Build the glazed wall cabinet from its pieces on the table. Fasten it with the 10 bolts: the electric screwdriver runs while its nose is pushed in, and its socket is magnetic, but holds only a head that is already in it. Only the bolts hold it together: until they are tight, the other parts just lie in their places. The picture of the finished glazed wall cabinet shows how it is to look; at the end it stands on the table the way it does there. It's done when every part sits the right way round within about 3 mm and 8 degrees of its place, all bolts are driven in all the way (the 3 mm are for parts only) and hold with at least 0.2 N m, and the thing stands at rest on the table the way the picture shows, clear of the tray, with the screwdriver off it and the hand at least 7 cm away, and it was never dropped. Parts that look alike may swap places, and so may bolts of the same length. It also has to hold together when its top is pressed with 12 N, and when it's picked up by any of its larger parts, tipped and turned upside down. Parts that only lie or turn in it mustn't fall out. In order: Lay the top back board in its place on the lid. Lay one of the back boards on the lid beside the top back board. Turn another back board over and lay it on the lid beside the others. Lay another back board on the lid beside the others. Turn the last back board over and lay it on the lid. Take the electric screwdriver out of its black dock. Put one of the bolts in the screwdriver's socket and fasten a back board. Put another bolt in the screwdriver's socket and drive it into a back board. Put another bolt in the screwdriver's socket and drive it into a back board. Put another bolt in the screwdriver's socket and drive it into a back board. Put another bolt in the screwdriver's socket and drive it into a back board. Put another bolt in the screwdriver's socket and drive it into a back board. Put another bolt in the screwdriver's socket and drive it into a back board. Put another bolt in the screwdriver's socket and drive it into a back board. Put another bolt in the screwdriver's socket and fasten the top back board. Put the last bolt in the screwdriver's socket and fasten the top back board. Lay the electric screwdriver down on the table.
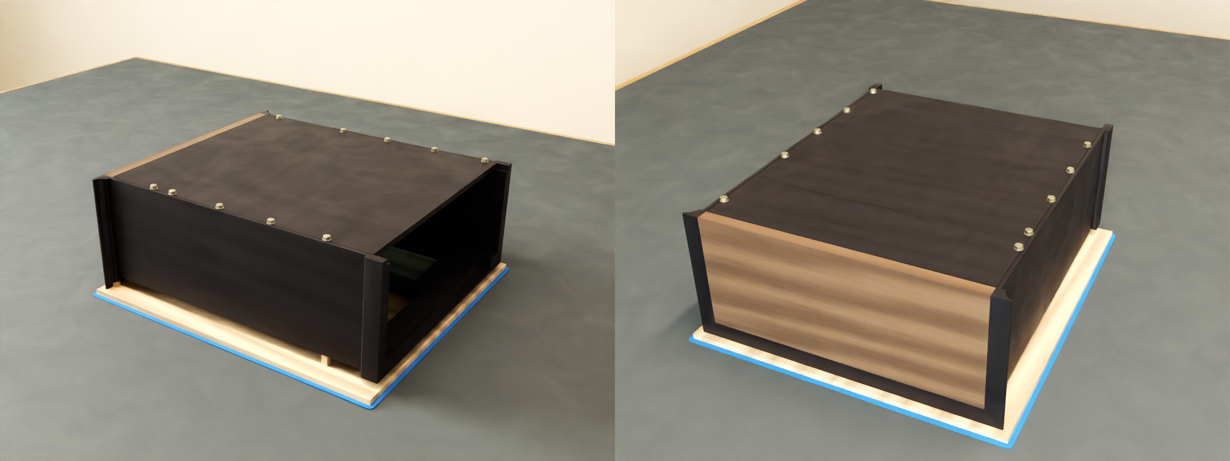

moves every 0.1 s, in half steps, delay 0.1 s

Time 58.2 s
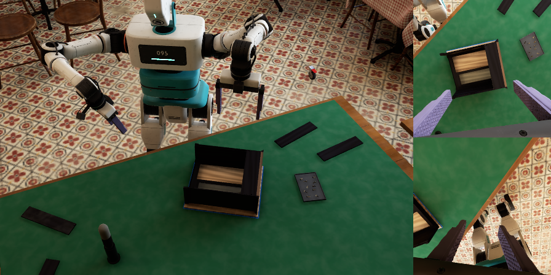C545 R404788553523594523430500571067e343728597 L523745518500600501597501474128e545699586

R519500494500494500500 L525498513497496501500 B515500448
R523500489500494500500 L534500512499494502500 B512500457
R527500484499494502500 L538502513500492500500 B508500468
R529498482499492502500e528492474 L543500517500490500500 B505500480
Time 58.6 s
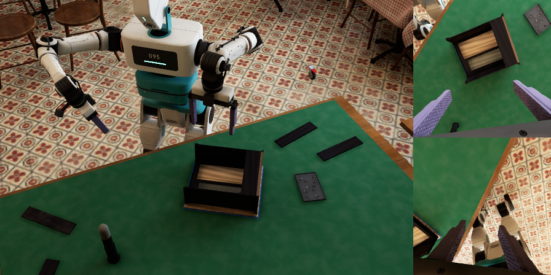C545 R389789554527594521439500579067e336728606 L502745504499600500592501461128e535699568

R532498481500490500500 L550500521500490500500
R535500478500488500500 L554500521500490500500 B502500504
R537500479500488500500 L554500521500490500500e537504527 B505500516
R539500477500490500500 L552500520500490500500 B509500528
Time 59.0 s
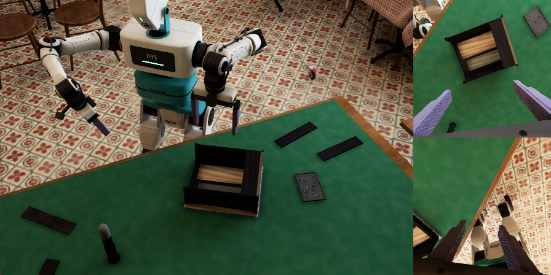C545 R392788550525594522436499577067e341728602 L508745505500600500594500465128e541700569

R539500479500490500500 L552500522502490501500 B512500540
R537500483498490499500 L550500526502490501500 B514501550
R537500485498490499500 L544500526500490500500 B516501558
R532500488500492500500 L538500526500490500500 B519501565
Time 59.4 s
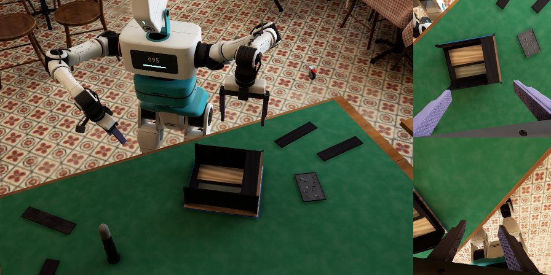C545 R411788535521594527422500562067e354728579 L533745514499600500599501484128e556701582

R526502492499494502500 L528500522500492500500 B520501570
R520502496500494500500e523492495 L521500518503494499500 B521501574
R517500499 L515500518 B521501575
R511498499498498499500 L509500511500498500500 B521502574
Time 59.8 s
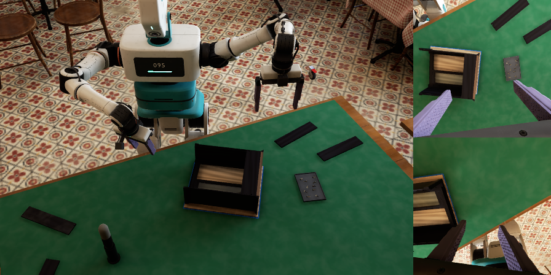C545 R441789520512594531408499539067e377728549 L564745532499600499599501512128e570704603

L503500503 B521502571
R496500499498502499500 L497500495500502500500 B519501566
R486500497500504500500 L490500486 B517501560
R480500497500504500500 L486498478501504498500 B515501552
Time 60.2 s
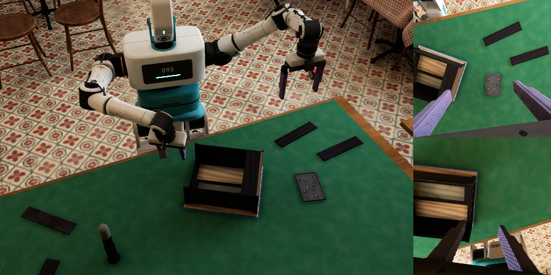C545 R469788512505594533402499517067e399728526 L586745552499600499594501534128e576704622

R476500496500506500500 L484498471501506498500 B512500542
R470500494500508500500 L483500463500508500500 B508500531
R465498492500510500500 L479498457500510500500 B505500519
R463498492500510500500 L477498454500510500500 B502500508
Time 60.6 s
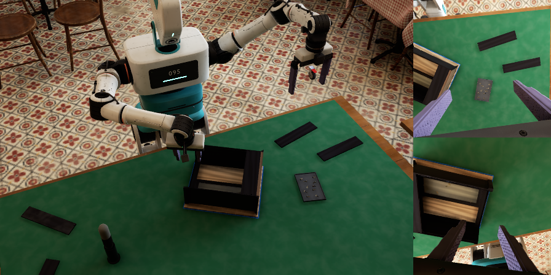C545 R480789509502594533400499508067e409728514 L594745559500600499591500542128e575702628

R463500492500510500500 L477500454500510500500
R468500493501508498500 L481500464500508500500
R482500498 L490500480
R492500499500502500500 L497500490
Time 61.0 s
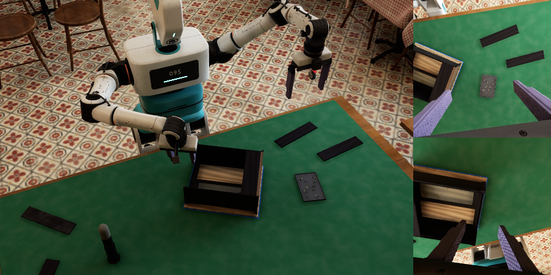C545 R474788507505594533401500514067e402727512 L590745551500600500593500537128e573700620

hold
hold
L500500500
hold
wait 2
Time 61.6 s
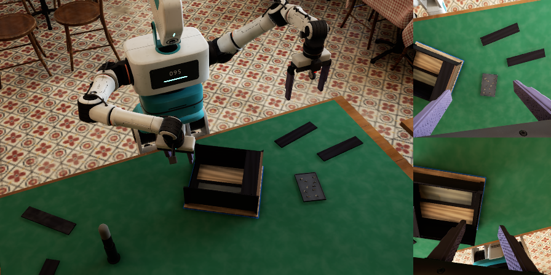C545 R473788507505594533401500515067e400728512 L589745549500600500593501537128e572699619

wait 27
L504500501
L511498504499502497500
L519496506496502494500
L526496511494502494500
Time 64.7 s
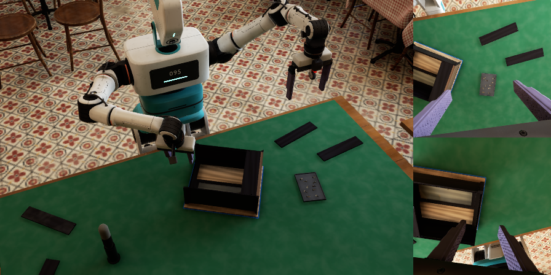C545 R473788507505594533401500515067e400728512 L591745550501600499593500536128e572699620

L535494514492504493500
L545494517491504490500
L550494521492504487500e505502535
L556492523490506486500
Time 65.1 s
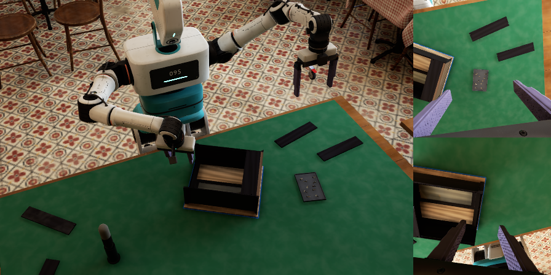C545 R473788507505594533401500515067e400728512 L600743553507599492594496534128e574701626

L559492526489508483500
L566496529489510482500e509516547
L570496530489512482500
L571496533488512479500e510524552
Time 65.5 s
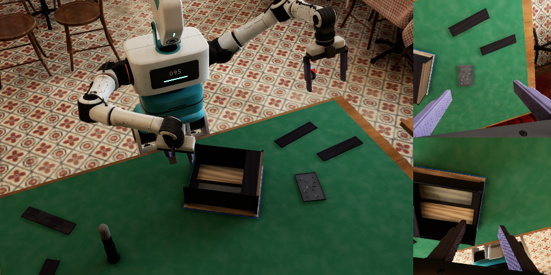C545 R473788507505594533401500515067e400728512 L614742559519597483595486528128e576703635

L573500533489514477500
L572502531490516473500e512538553
L570506524491518471500
L568506519491522471500e514550545
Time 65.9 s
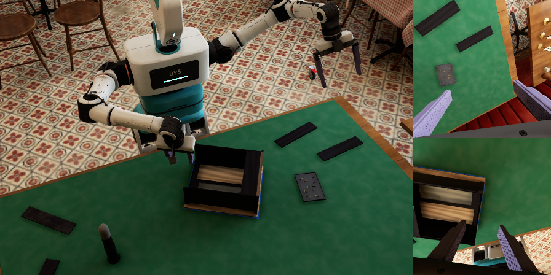C545 R473788507505594533401500515067e400728512 L630742566534590472594471518128e579711647

L564508511491524470500
L557508500493526466500e514562534
L551506488494528462500
L541500472495530460500e516570516
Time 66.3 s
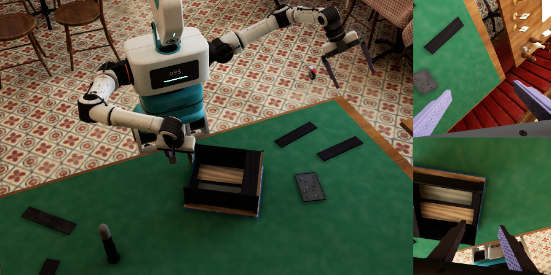C545 R473789507505594533401500515067e400728512 L643744568547577458586449503128e582724656

L530492455494534456500e515568505
L521478439495536447500
L509460423495536439500e513564486
L498440406497538429500e510542484
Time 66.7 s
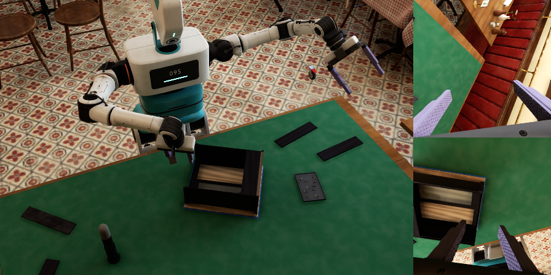C545 R473788507505594533401500515067e400728512 L649740556559555441559421485128e586740657

L485426406497538421500
L480424417500536420500e502512494
L476436435500530424500e496488511
L471448450501528429500e494486517
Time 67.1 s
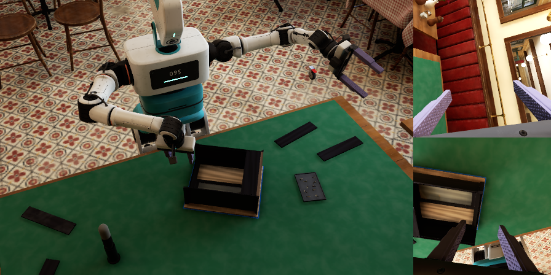C545 R473789507505594533401500515067e400728512 L646725538562518423499403476128e587746654

Re498494499 L469460462502528433500e494488517
L469466473504526434500
L462472474502528425500
L460484476504528427500
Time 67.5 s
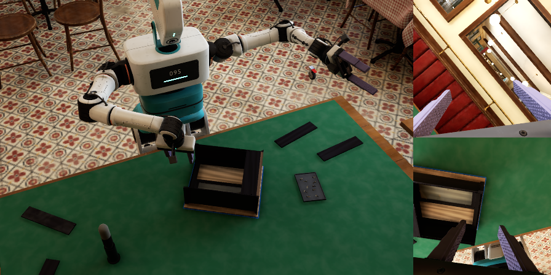C545 R473788507505594533401500515067e400727512 L638716530547491412446419480128e586743658

L451490475505528428500
L444502472508530427500
L438518471510530427500
L437542468515530431500
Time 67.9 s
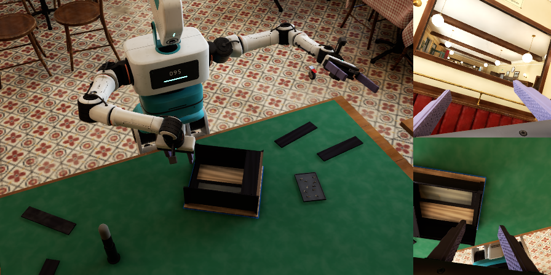C545 R473788507505594533401500515067e400727512 L627716524516477404408462493128e586746657

L439562469520530435500
L445580471524530436500e510510465
Re500500500 L451596477529528438500
L458610486534528442500e507500467
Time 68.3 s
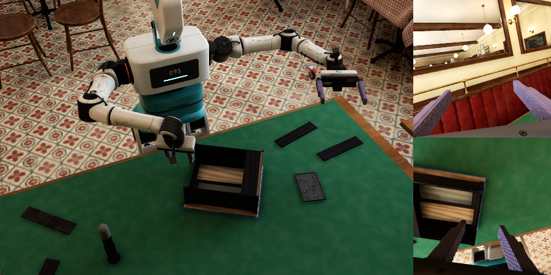C545 R473788507505594533401500515067e400727512 L614731517485493401402512514128e589750650

Re500506500 L472622495540528446500
L486618510541526448500e507488467
Re499506502 L499628521545524454500
L511614535546522457500e504482470
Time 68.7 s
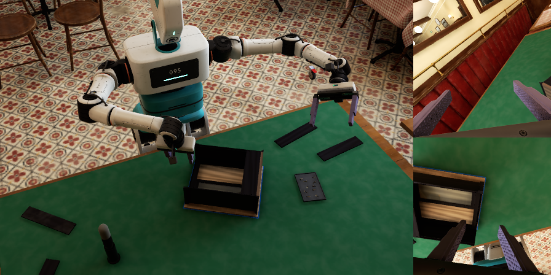C545 R473788507505594533401500515067e400727512 L609757518470531410419542541128e590751642

Re501506503 L523614546550520460500
L532592555546518463500e503478472
Re499506502 L538586562549514468500
L543564567546512471500e500476475
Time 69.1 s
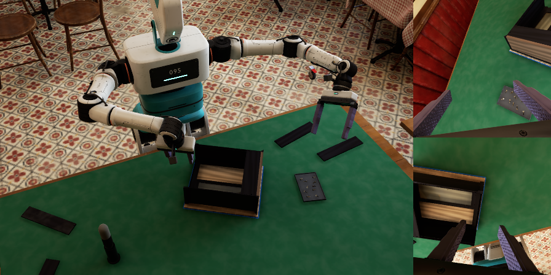C545 R473788507505594533401500515067e400727512 L615780528473569433440543568128e591748635

Re501506503 L547558573547508474500
L547538573542506476500e499476478
L544530574541504480500
L541514571537502483500
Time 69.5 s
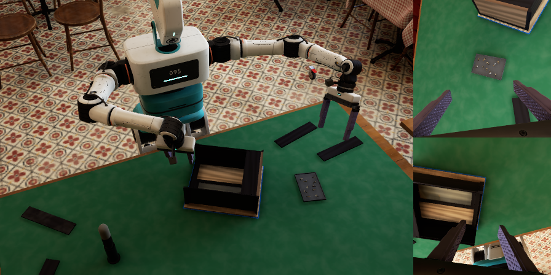C545 R473788507505594533401500515067e400727512 L625791545485591461452528583128e591745630

L538512568535500484500
L534502560530500487500
L528498554527498490500
L523494546524498491500
